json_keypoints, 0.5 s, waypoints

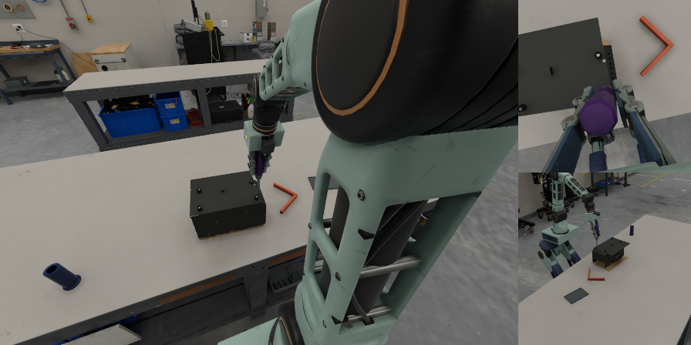R 478 -52 285, 26 1 -97, 0 -100 -1, 27. Base. Camera 0 108 691, 72 -25 -65, -32 -95 0
{"arm": {"points": [446.9, -53.4, 400.6, 478.0, -28.8, 284.9, 478.1, -76.0, 284.5]}, "base": [0.0, 0.0, 0.000]}

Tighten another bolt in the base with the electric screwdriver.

{"arm": {"points": [446.8, -53.3, 395.3, 477.7, -41.8, 279.5, 478.1, -62.2, 279.3]}}
